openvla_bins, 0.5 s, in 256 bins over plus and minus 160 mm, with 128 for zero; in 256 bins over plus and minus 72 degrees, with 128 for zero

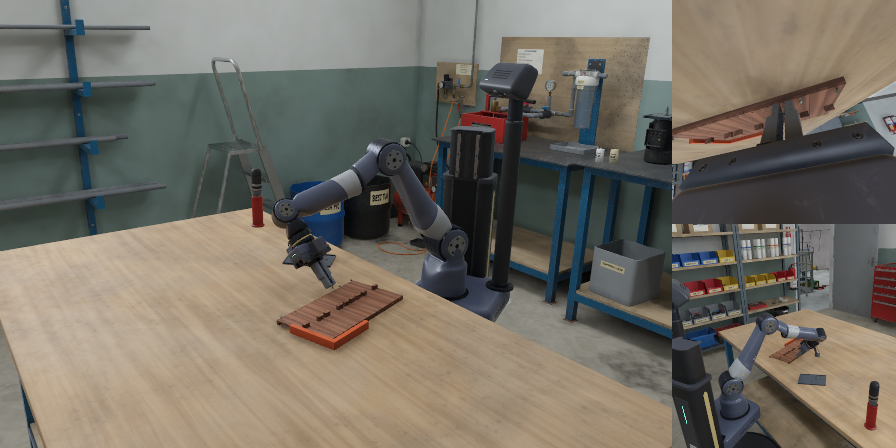R -19 156 1600, 54 83 -16, 61 -25 75, 6. Base. Camera 660, 0 -95 -30

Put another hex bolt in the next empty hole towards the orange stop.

131 131 127 128 128 128 13 128 128 128
